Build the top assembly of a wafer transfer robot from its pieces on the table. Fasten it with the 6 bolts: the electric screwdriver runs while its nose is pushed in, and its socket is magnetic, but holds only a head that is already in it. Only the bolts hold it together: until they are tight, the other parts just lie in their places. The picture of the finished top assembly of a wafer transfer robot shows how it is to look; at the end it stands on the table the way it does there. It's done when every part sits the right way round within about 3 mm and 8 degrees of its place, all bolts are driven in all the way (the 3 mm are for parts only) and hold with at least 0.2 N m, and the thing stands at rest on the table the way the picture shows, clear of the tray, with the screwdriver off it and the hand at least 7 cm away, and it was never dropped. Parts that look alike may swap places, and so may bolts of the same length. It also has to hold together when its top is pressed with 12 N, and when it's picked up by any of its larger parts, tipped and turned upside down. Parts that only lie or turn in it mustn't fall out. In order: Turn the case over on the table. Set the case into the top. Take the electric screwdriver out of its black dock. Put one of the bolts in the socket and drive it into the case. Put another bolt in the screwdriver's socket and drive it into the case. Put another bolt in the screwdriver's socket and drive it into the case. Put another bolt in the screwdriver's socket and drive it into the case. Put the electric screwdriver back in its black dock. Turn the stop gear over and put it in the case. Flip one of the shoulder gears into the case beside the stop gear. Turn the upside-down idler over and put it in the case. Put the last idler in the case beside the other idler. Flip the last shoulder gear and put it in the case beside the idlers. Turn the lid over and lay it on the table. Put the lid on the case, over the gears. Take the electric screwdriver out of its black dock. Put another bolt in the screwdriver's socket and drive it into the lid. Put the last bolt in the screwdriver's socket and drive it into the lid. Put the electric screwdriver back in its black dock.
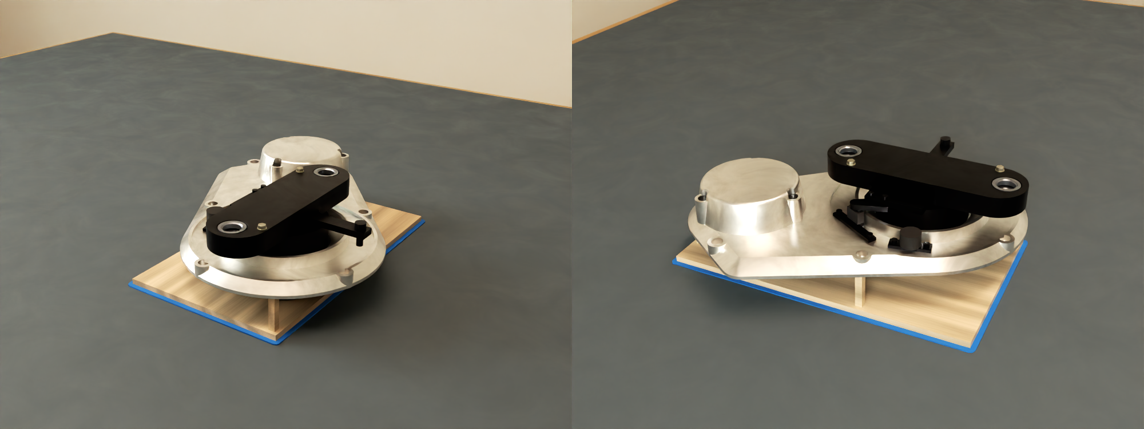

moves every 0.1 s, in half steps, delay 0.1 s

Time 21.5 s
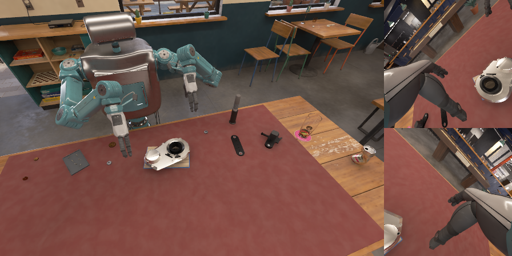C545 R435642369499600500529501404096t515488623i521606624m504606625e366633399 L499632427500600500471500596096t515512623i521394624m504394625e532633486

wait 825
R500488502e507500509 L500490502e501484508
R500470502e516492519 L500472502e503462516
R500456502498500500500e520478526 L500456504498500500500e502442520
R500450502e518468530 L498450502e500438520
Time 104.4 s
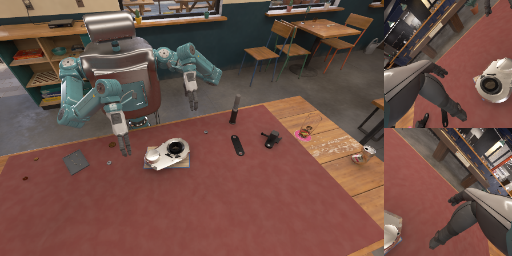C545 R435639369500600501529501404096t515488623i521606624m504606625e368632400 L499630427500600500471500596096t515512623i521394624m504394625e532630487

R500452500e518466530 L500452500e498440518
R500462498e518472530 L500460498e497450514
R500478498e518488526 L500476498502500500500e497468510
R500494498502500500500 L500494496
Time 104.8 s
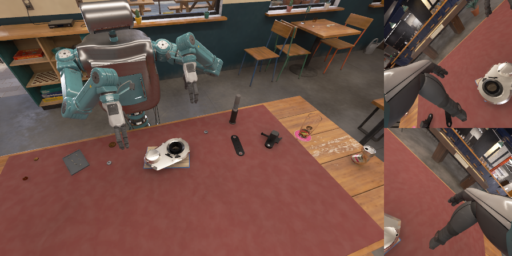C545 R435629369500600500529500404096t515488623i521606624m504606625e372626406 L499620427500600499471501596096t515512623i521394624m504394625e532617491

Re509506507
L500500498
hold
hold
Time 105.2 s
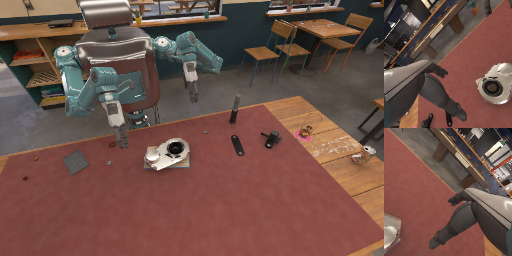C545 R435628369499600501529501404096t515488623i521606624m504606625e374626408 L499619426500600500471500596096t515512623i521394624m504394625e531616491

hold
hold
R500500500
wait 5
B500502500
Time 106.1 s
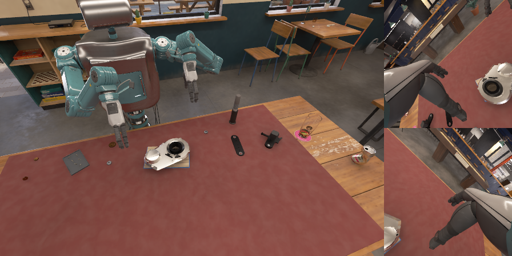C545 R435628369500600501529501404096t515488623i521606624m504606625e374626408 L499619427500600500471500596096t515512623i521394624m504394625e531616491

B500506500
B500511500
B500516500
B500521500
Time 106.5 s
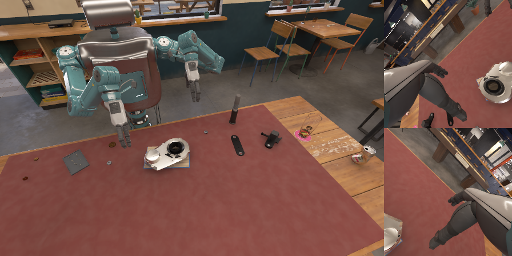C545 R438628370500600501529501404096t515488623i521606624m504606625e376626409 L502619428500600500471500596096t515512623i521394624m504394625e534616492

B500526500
B500531500
B500535499
B500539499
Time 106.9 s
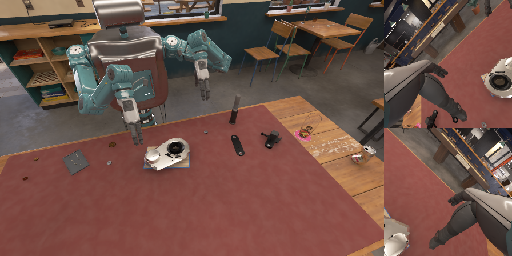C545 R449628374500600501529501404096t515488623i521606624m504606625e387626412 L513619431500600500471500596096t515512623i521394624m504394625e544616495

B500543500
B500548500
B500551500
B500554499
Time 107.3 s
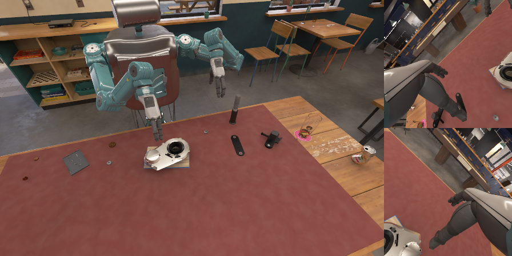C545 R468628379500600501529501404096t515488623i521606624m504606625e405626418 L532619437500600500471500596096t515512623i521394624m504394625e563616500

B499558499
B499561499
B500563500
B500566500
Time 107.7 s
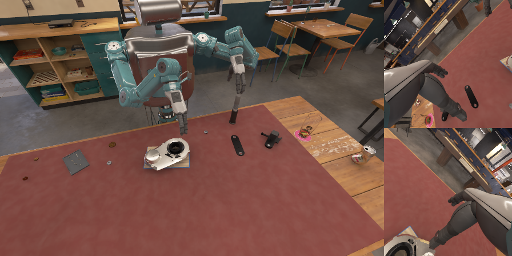C545 R493628387500600501529501404096t515488623i521606624m504606625e429626426 L557619445500600500471500596096t515512623i521394624m504394625e587616508

B500568500
B500570499
B500571499
B500572499
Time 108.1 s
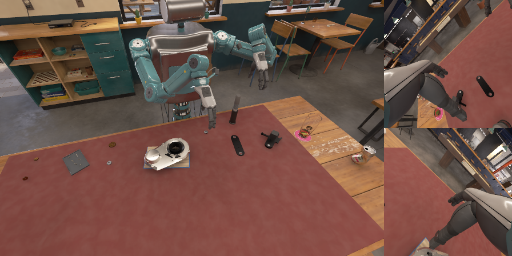C545 R522628396500600501529501404096t515488623i521606624m504606625e458626434 L586619453500600500471500596096t515512623i521394624m504394625e616616516

B500573500
B500573500
B499573499
L500500500 B499573499
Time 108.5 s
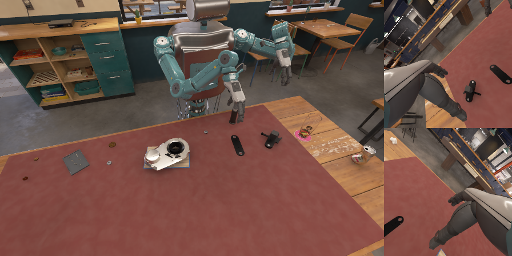C545 R553628405500600501529501404096t515488623i521606624m504606625e489626444 L617619463500600500471500596096t515512623i521394624m504394625e647616525

B500573499
B500572500
B500570500
B500569499
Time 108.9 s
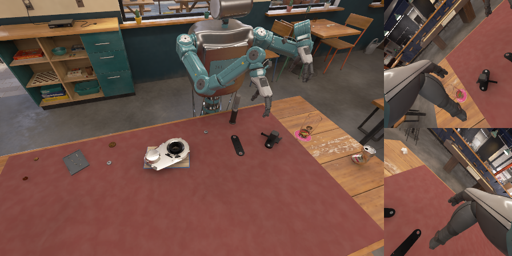C545 R583628415499600501529501404096t515488623i521606624m504606625e519626453 L648619472500600500471500596096t515512623i521394624m504394625e677616535

B500567499
B500564500
B500562500
B500559499
